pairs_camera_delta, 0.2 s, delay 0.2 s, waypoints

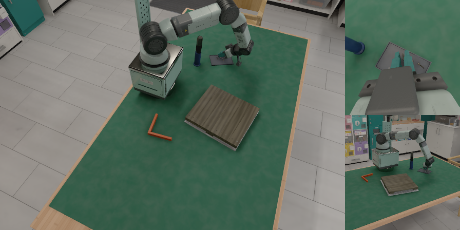R 324 -403 1568, -47 -4 88, 75 -55 37, 13. Camera 1108, 0 -56 -83

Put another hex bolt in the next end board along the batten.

position x=+0 y=+7 z=+9 rotation rx=+3.9 ry=-2.6 rz=+1.8
